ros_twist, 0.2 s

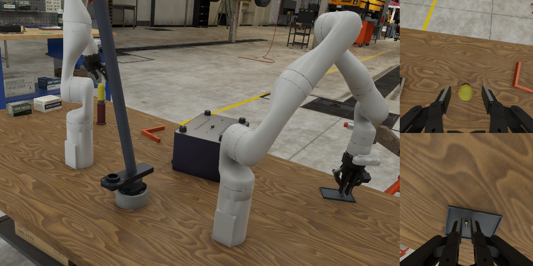R 531 -533 43, 7 5 -100, -64 76 -1, 15. L 406 618 239, 49 8 -87, 16 -99 0, 57. Camera -730 -706 627, 79 51 -35, 57 -82 10

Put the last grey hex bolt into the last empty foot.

right_twist: {linear: {x: 0.006, y: 0.004, z: -0.010}, angular: {x: 0.00, y: 0.00, z: 0.00}}
right_gripper: {position: 0.015}
left_twist: {linear: {x: 0.000, y: 0.000, z: 0.000}, angular: {x: 0.00, y: 0.00, z: 0.00}}
left_gripper: {position: 0.057}
